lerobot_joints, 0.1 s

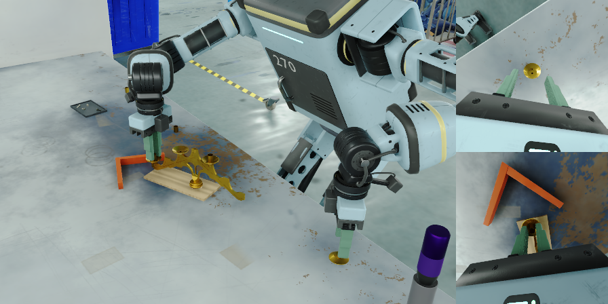R joints 96 11 -66 81 63 -103 127, 548 -36 819, 0 0 -100, -91 -41 0, 17. L joints 88 92 -73 117 83 -76 -13, 374 476 804, 0 -1 -100, 64 77 0, 55. Torso joints 363. Base. Camera 1000 1012 1442, -48 -73 -48, -84 54 1
{"right_j1.pos": 96.1, "right_j2.pos": 11.0, "right_j3.pos": -66.2, "right_j4.pos": 80.8, "right_j5.pos": 62.8, "right_j6.pos": -103.2, "right_j7.pos": 127.2, "right_grip.pos": 16, "left_j1.pos": 87.6, "left_j2.pos": 91.5, "left_j3.pos": -73.0, "left_j4.pos": 117.4, "left_j5.pos": 83.2, "left_j6.pos": -75.7, "left_j7.pos": -12.7, "left_grip.pos": 50, "t1.pos": 363.1, "forward.pos": 0.0, "left.pos": 0.0, "turn_left.pos": 0.0}

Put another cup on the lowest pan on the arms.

{"right_j1.pos": 96.1, "right_j2.pos": 11.0, "right_j3.pos": -66.2, "right_j4.pos": 80.8, "right_j5.pos": 62.8, "right_j6.pos": -103.1, "right_j7.pos": 127.1, "right_grip.pos": 26, "left_j1.pos": 87.7, "left_j2.pos": 91.5, "left_j3.pos": -73.0, "left_j4.pos": 117.4, "left_j5.pos": 83.2, "left_j6.pos": -75.7, "left_j7.pos": -12.7, "left_grip.pos": 50, "t1.pos": 363.1, "forward.pos": 0.0, "left.pos": 0.0, "turn_left.pos": 0.0}
